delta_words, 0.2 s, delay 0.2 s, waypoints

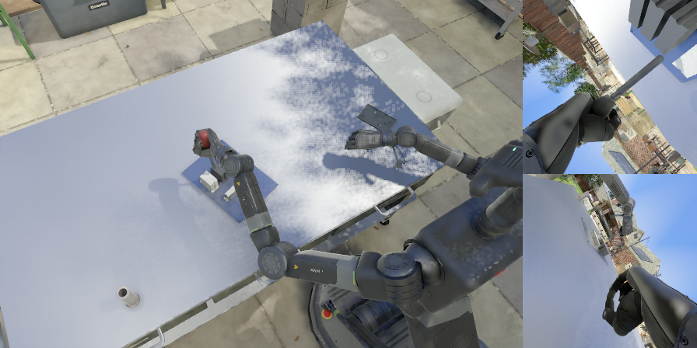R 395 1193 817, -53 79 32, -85 -45 -28, 0, tips 18 39 106, 20 51 108, 7 45 62, -10 43 56, -22 41 51. L -199 1026 696, -97 20 10, -14 -17 -98, 0, tips 35 -62 103, 20 -35 71, 5 -34 71, -9 -30 67, -21 -29 65. Base. Camera 1244, 4 87 50, 100 -4 0

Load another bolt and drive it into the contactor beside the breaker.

R left 40 near 60 tipaway 13 ccw 23 tipleft 3t500504498i500497498m500499501r500500500l501499501 L right 100 down 10 tipaway 4 cw 12 tipright 5t499498499i501492486m499489485r499490483l499488481 B500500500
